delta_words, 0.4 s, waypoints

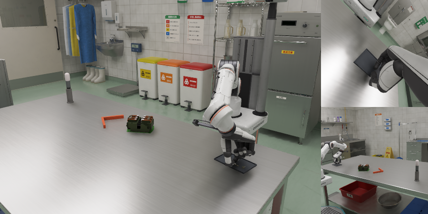R 303 590 981, 10 99 -9, 69 0 73, 1, tips 24 50 154, 25 83 156, 9 62 106, -14 57 94, -30 55 85. Base. Camera 598, 0 33 95, 100 1 0

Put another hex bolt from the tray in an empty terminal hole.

R left 1 down 2 close 1t500501500i500499500m500500500r500500500l500500500 B500500500
